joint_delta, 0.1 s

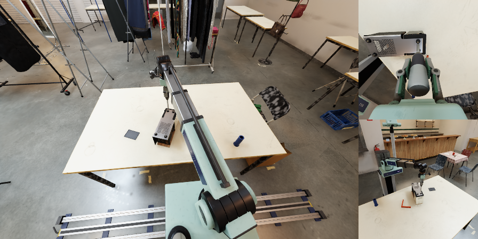R joints -16 102 136 135 0 -103 125, 735 194 1114, 0 0 -100, 94 -34 0, 34. Torso joints 694. Base. Camera 31 163 1678, 62 -5 -78, -9 -100 0

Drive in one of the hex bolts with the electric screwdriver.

R498496500500500504502466
